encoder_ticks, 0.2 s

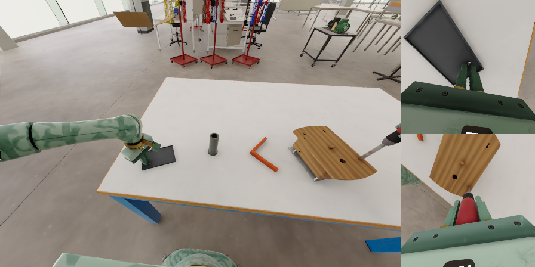R joints 93 70 -62 72 134 -138 -7, 496 -554 1017, 2 2 -100, 86 -51 1, 35. L joints 85 55 -97 108 100 -88 147, 457 272 783, 0 0 -100, -91 41 0, 8. Torso joints 262. Base. Head 6 48. Camera 176 8 1295, 67 6 -74, 10 -100 0
3111,2846,1339,2863,3574,480,1963,35,3012,2678,941,3278,3188,1050,3720,8,262,0,0,2048,2111,2591

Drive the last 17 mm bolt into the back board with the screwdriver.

3104,2845,1340,2860,3570,487,1956,24,3006,2675,940,3274,3181,1055,3719,9,262,0,0,2048,2111,2591
